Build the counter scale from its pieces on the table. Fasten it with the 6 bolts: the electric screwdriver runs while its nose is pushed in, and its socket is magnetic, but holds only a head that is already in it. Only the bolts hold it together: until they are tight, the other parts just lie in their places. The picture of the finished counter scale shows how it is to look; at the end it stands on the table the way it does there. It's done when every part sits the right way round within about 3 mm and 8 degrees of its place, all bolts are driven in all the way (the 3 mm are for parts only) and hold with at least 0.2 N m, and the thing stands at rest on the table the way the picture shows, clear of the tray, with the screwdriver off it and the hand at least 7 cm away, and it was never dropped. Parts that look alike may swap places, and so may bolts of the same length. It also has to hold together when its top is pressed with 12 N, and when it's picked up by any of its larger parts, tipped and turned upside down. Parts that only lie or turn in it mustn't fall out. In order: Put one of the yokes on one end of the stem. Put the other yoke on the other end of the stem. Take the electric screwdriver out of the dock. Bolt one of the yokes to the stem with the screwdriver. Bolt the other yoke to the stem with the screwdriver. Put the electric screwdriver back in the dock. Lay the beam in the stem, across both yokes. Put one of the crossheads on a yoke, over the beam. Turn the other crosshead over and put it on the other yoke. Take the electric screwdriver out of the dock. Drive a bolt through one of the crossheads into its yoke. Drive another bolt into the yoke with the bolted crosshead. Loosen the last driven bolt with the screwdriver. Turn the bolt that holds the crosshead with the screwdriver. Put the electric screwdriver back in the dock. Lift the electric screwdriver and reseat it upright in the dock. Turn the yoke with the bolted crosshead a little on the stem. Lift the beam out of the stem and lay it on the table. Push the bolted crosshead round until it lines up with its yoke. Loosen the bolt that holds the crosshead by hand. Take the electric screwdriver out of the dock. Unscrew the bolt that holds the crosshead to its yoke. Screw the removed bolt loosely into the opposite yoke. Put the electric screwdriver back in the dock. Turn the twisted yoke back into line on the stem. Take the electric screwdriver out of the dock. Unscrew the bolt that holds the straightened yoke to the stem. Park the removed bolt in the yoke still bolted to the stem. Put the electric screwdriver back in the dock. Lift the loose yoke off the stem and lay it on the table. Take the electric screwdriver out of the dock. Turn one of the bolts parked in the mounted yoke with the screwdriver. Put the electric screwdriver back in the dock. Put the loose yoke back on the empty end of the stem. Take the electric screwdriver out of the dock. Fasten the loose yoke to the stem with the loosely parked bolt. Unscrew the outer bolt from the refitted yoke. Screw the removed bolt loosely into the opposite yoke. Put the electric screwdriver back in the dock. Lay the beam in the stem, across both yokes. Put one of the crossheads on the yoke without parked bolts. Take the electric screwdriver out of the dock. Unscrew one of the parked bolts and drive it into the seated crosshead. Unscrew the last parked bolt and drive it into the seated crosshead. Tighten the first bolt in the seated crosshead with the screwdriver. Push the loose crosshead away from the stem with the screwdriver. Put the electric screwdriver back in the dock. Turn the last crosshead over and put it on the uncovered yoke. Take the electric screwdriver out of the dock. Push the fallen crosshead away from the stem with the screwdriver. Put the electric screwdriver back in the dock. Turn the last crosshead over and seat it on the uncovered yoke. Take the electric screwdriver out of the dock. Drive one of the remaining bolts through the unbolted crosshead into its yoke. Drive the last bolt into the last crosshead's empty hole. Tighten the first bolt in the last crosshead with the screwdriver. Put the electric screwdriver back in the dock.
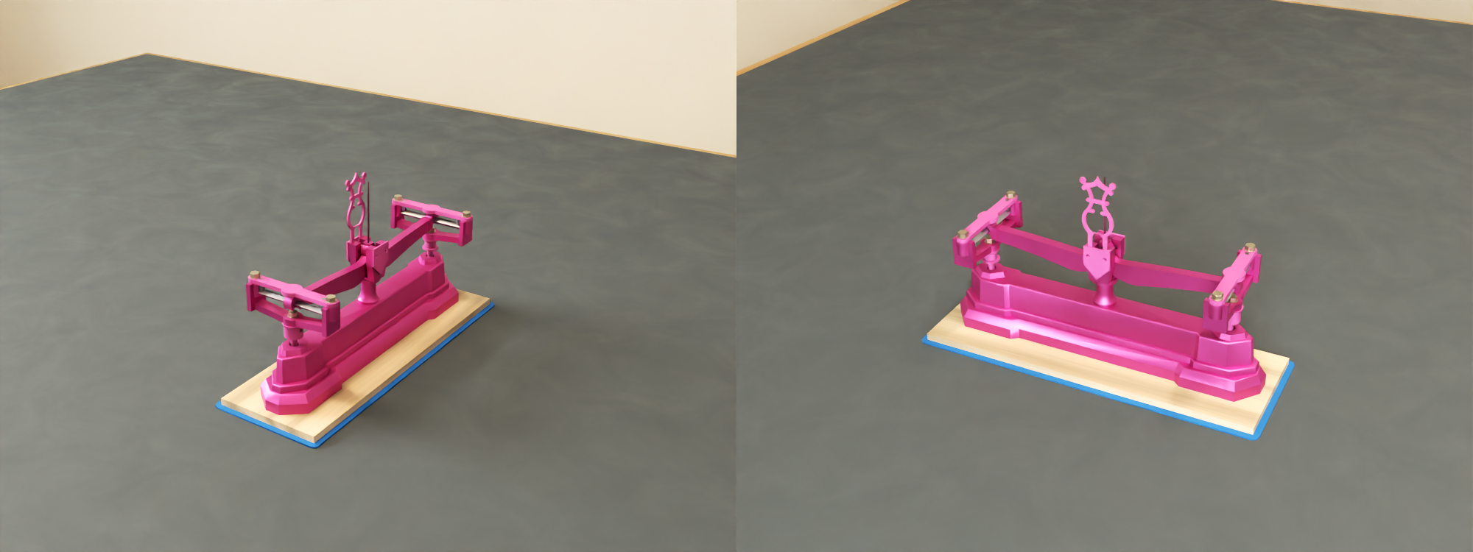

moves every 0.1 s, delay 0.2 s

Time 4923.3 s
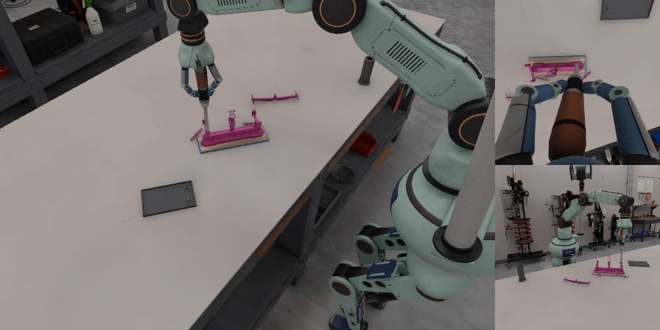C546 R465656465503600501401503512022t500475645i515507644m486506644e545582436

R501498498500456500500
R502498498500456500500t500530483
R502498498500456500500
R502499498500456500500
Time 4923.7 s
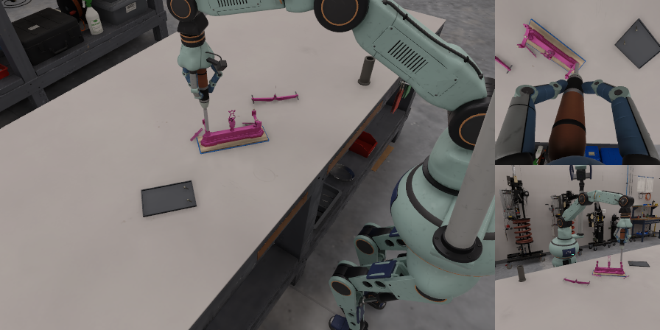C546 R465656464502600502415503447022t500475645i515507644m486506644e546580435

R502499498500455500500
R503499499500455499500
R503499499500456500500
R503499499500456500500
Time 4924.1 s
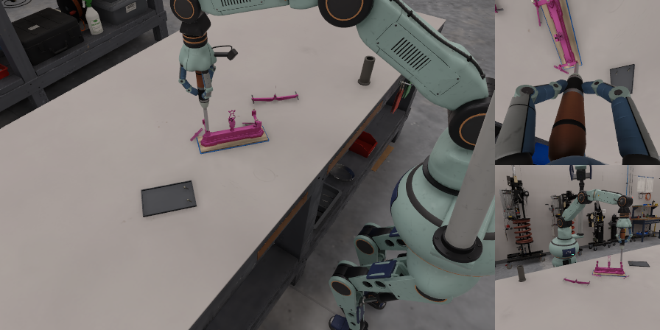C546 R466656463500600503468502405022t500475645i515507644m486506644e547578434

R503499499501461500500
R502499500500470500500
R501499500500481500500
R500499500500492500500
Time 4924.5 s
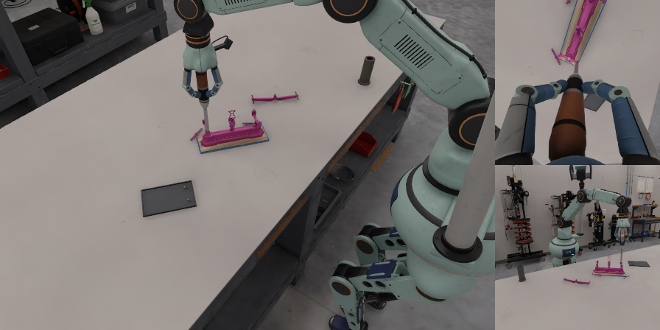C546 R467656463498600502528503404022t500475645i515507644m486506644e549576434

hold
hold
R500499500500500500500
hold
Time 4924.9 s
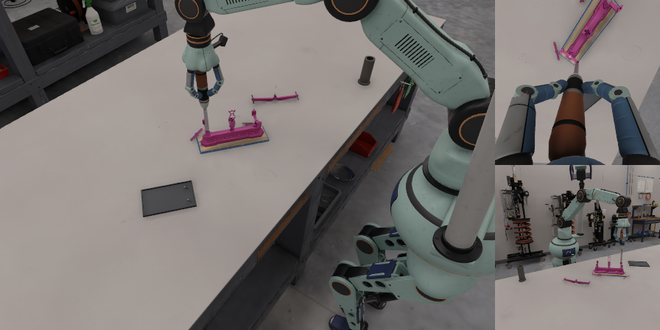C546 R467656463498600502540503408022t500475645i515507644m486506644e549576434

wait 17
Rm522481481
R501498500
R501496500
R500493500
R500490500
R500489500
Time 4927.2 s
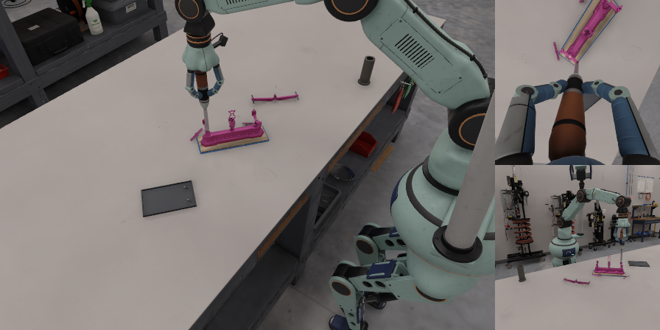C546 R467656463498600502540503408022t500475645i515507644m486506644e549575434

R500488500
R500489500
R500490500
R500493499
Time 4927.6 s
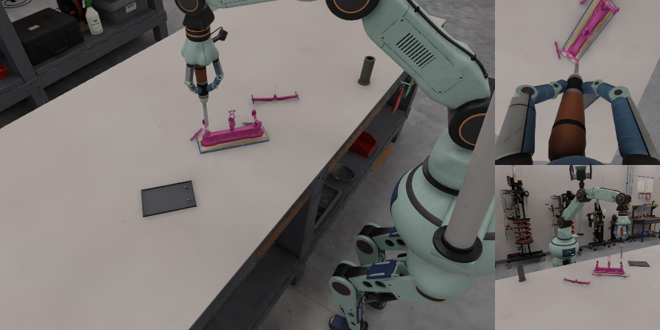C546 R467651463498600502540503408022t500475645i515507644m486506644e550575434

R500496499
hold
hold
hold
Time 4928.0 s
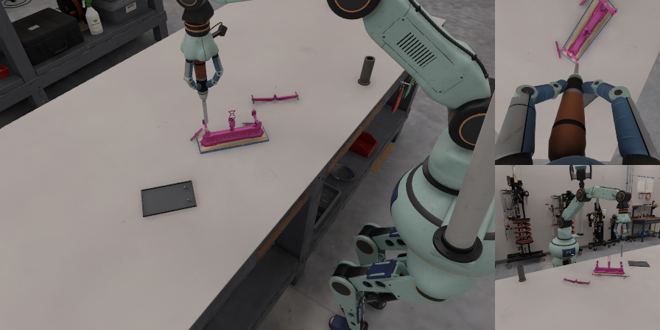C546 R467649463498600502540503408022t500475645i515507644m486506644e550574434

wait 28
R500498500500503500500
R500498500500507500500
R500499500500514501500
R500500500499520501500
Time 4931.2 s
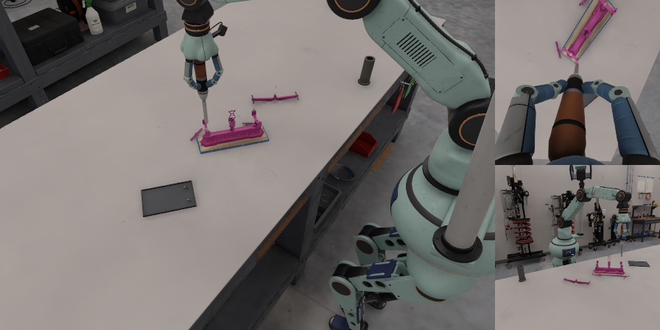C546 R467649463498600502538502408022t500475645i515507644m486506644e550574434

R501500501499526500500
R501501501499531500500
R500501500499533501500
R500500500499533501500
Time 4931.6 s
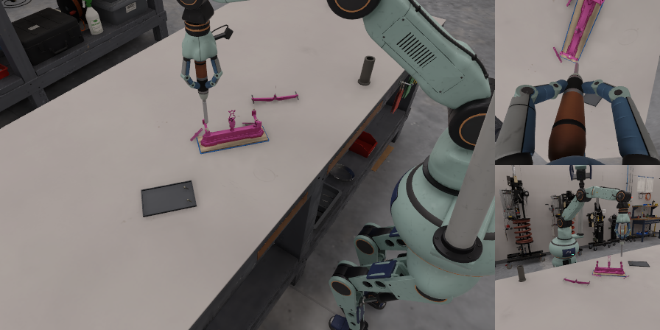C546 R467649463498600502510502400022t500475645i515507644m486506644e550574434

R500500501499533501500
R500500501499532501500
R501500501499532501500
R501500501499533500500
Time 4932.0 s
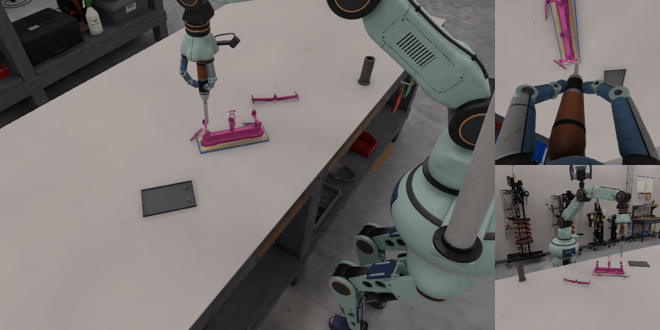C546 R467649463497600501460500408022t500475645i515507644m486506644e550574434

R500500500499533500500
R500501500499533501500
R501501501499533501500
R501500502498533500500
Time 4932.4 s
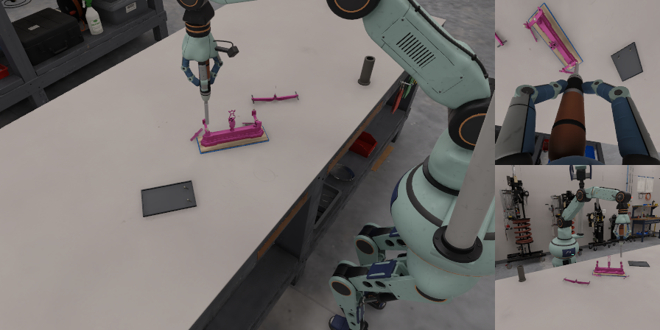C546 R467650464498600501421499439022t500475645i515507644m486506644e550575434

R500500502498533500500
R500501501499533501500
R501501501499533501500
R501500501499533500500
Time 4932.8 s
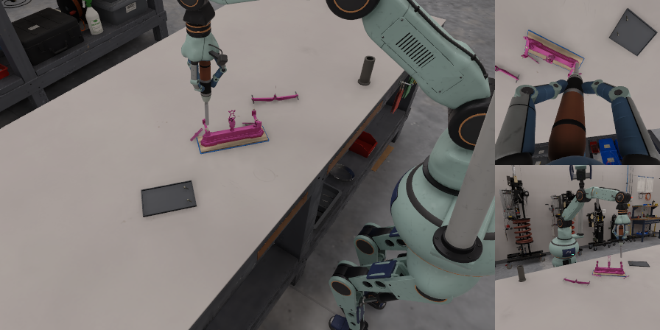C546 R467651464497600501400497491022t500475645i515507644m486506644e550575435

R501500501499533500500
R501501500499533500500
R501500500499532501500
R501500501499533501500
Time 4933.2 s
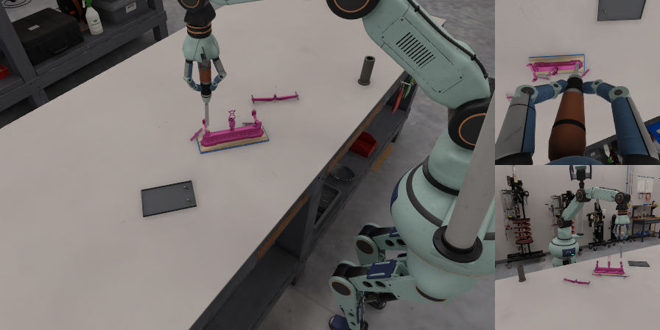C546 R467651465497600501409497541022t500475645i515507644m486506644e550575435

R501500501498533500500
R501501500498532500500
R501501500499533500500
R501500500499532500500
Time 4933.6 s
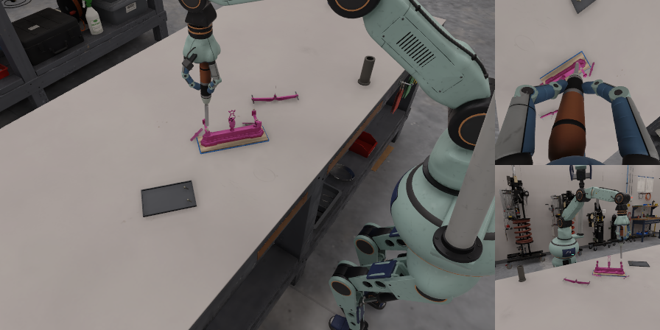C546 R468652465497600500440498580022t500475645i515507644m486506644e550575435

R501500499498532500500
R501500500498533500500
R501501500499533500500
R501501500499533500500
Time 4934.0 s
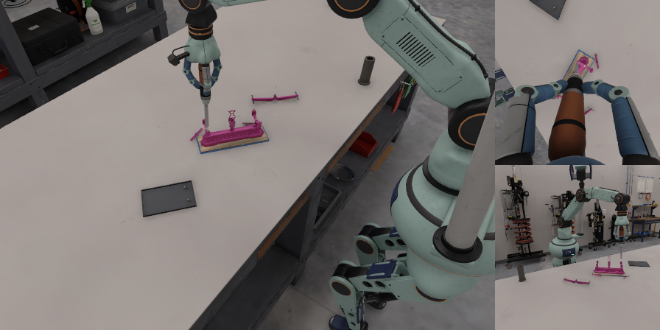C546 R468652465497600500485500599022t500475645i515507644m486506644e550575436

R501500499499533500500
R501500500499533500500
R500500499499533500500
R500501499499533500500
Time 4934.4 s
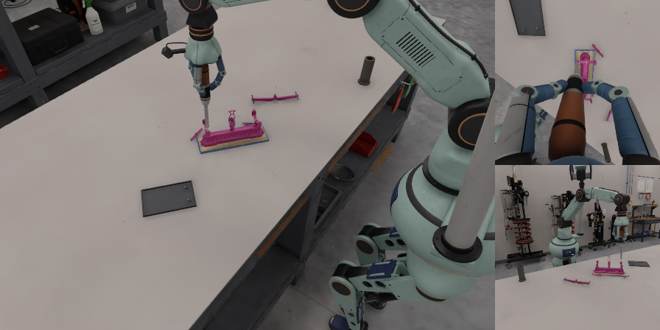C546 R468653465497600500529501596022t500475645i515507644m486506644e550574436

R500501500499533500500
R501500500499532500500
R501500500498533500500
R500501499498533500500
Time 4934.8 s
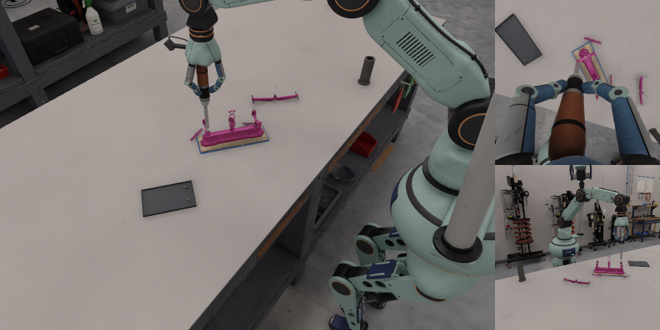C546 R468654465497600499576502564022t500475645i515507644m486506644e550574436

R500501500499529500500
R501500500500526500500
R501499500500519500500
R500499499499512500500
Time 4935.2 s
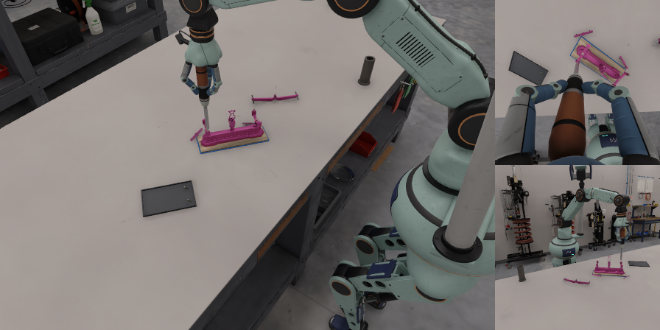C546 R468655465497600499596503527022t500475645i515507644m486506644e550575436

R500500499499506500500
R500500500500502500500
hold
hold
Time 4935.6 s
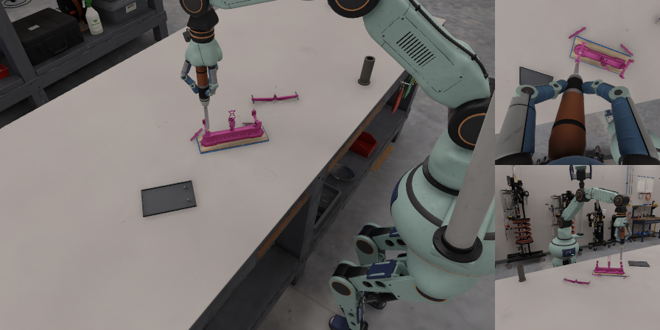C546 R469655464497600498600503507022t500475645i515507644m486506644e551574436

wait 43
R499500500
R499502500
R499503500
R500503500
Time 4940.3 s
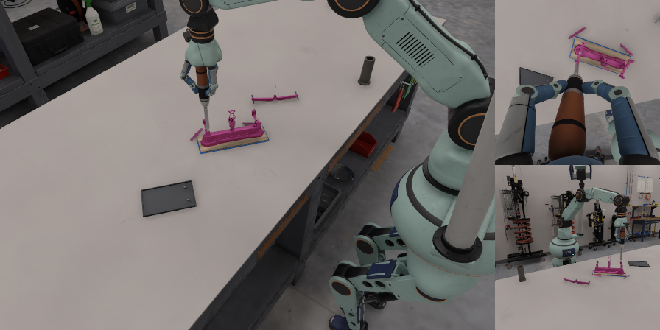C546 R468655464497600499600503507022t500475645i515507644m486506644e550575436

R500499500
hold
hold
hold
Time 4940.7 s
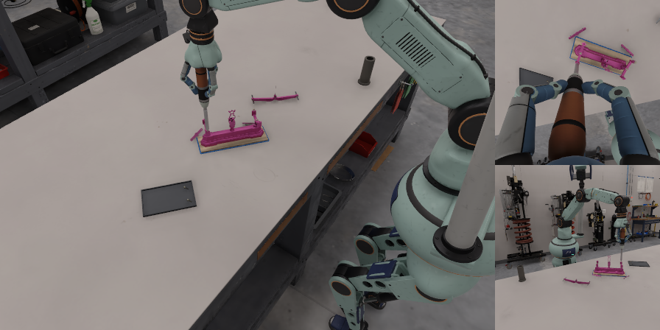C546 R468656465497600499600503507022t500475645i515507644m486506644e550575436

hold
hold
hold
hold
hold
hold
Ri477480480
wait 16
R500498500
hold
R501498500
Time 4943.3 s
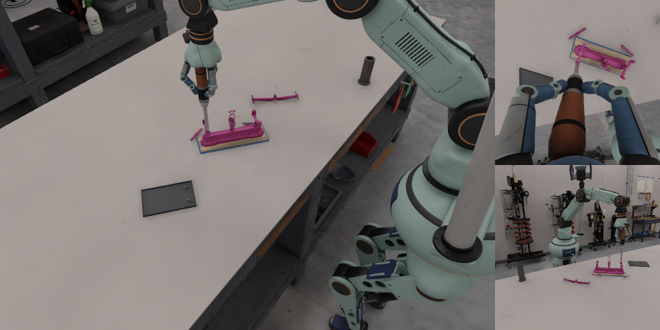C546 R468655465497600499600503507022t500475645i515507644m486506644e550575436

hold
R500499500
R500501500
R500502500
